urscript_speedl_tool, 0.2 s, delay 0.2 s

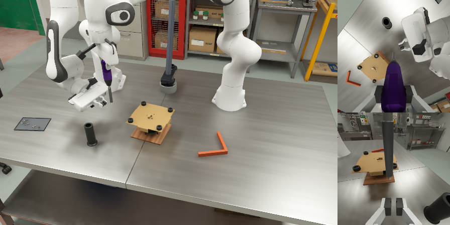R -305 757 1059, 83 29 -47, -49 -2 -87, 8. L -261 543 1041, 0 100 0, -57 0 82, 34. Camera 1653, 0 61 80, 100 -1 0

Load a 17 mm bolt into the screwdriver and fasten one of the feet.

speedl(in_tool([-0.037, 0.029, -0.058, 0.18, -0.63, -0.95]), a=5) # right
rq_move(212) # right
speedl(in_tool([-0.184, -0.138, 0.028, 0.00, 0.00, 0.00]), a=5) # left
rq_move(255) # left
